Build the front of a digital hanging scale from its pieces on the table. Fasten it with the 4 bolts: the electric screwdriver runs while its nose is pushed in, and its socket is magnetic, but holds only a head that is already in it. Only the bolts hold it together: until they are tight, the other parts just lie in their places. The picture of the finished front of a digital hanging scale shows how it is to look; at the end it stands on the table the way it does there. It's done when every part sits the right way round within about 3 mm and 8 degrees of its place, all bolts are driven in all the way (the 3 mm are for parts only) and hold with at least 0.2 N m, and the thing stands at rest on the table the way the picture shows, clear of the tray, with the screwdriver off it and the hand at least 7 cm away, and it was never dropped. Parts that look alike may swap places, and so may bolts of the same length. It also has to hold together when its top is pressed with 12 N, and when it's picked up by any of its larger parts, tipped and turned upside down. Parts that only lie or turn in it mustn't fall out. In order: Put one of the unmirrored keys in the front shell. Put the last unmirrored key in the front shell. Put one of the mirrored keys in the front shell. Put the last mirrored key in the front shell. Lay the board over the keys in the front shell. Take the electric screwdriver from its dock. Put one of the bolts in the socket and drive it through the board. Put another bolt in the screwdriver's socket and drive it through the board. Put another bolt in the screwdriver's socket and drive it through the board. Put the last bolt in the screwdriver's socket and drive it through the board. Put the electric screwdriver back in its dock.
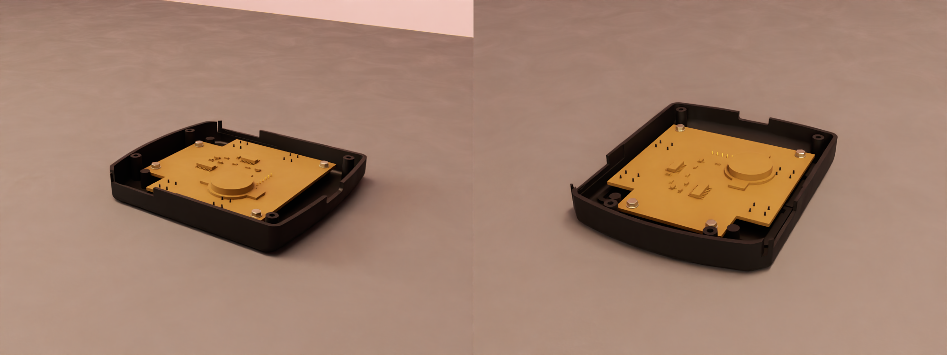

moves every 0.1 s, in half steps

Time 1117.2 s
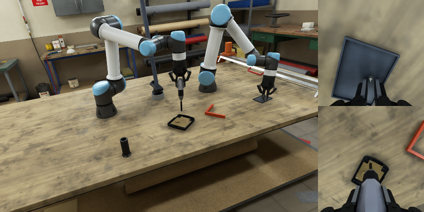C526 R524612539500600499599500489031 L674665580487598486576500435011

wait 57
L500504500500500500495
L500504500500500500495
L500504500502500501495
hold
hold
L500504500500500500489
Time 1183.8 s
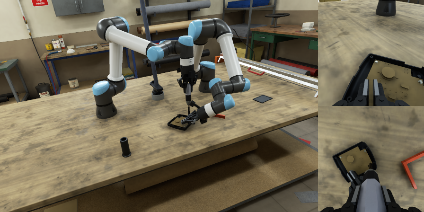C526 R535618531501600499588499548031 L524660514416550523526499597006

hold
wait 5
R498500499 L500502500
R500506500 L500506500
R499508502502500501500 L500508500
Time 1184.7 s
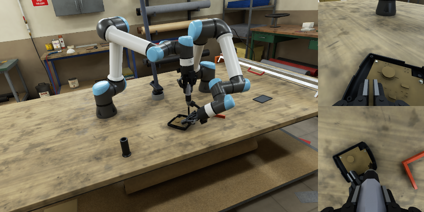C526 R535619531501600499588499548031 L524661514416550523526499597006

R499506502 L500506500
R500502500 L501504498
R500500500
L500500500
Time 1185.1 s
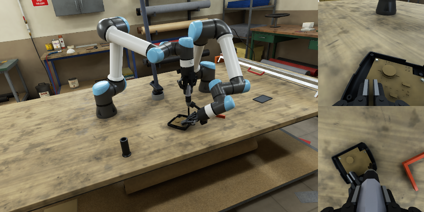C526 R535620531501600500588499548031 L524662513416550523526499597006

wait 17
R498498499
R496498499501500498500
R496500499
R498502499
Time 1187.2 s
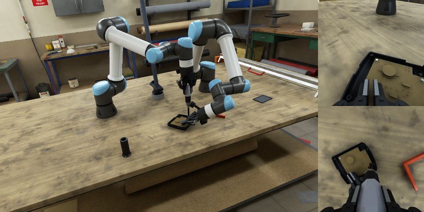C526 R534620531502600500588498548031 L524662513416550523526499597006

R500502500
R502502501
R500502500
hold
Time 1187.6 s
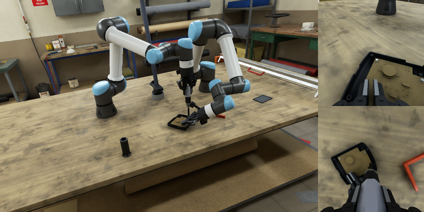C526 R534621531502600500588498548031 L524662513416550523526499597006

R500500500
hold
R500502500
hold
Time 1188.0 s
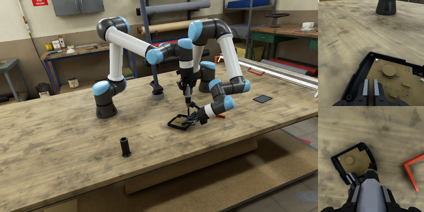C526 R534622531502600500588498548031 L524662513416550523526499597006

R500500500
hold
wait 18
R500504500 L500506500
R500510500 L500510500
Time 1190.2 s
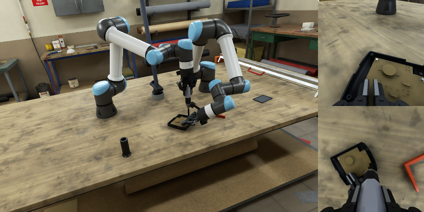C526 R534623531502600500588498548031 L524662513416550523526499597006

R500512500 L500512500
R500512500 L500514500
R500512500
L500512500
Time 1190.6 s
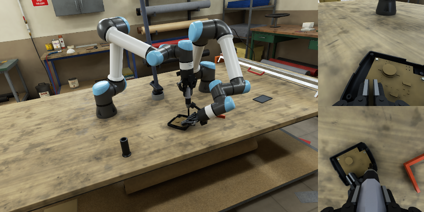C526 R534624531502600500588498548031 L524663513416549523526499597006

R500510500
R499512502 L500510500
hold
hold
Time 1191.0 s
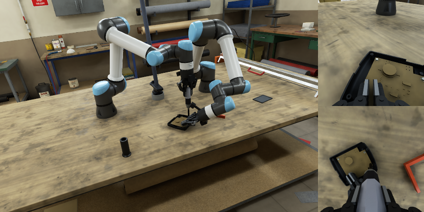C526 R534624531502600500588498548031 L524663513416549523526499597006

R500512500
L500512500
R498512499
hold
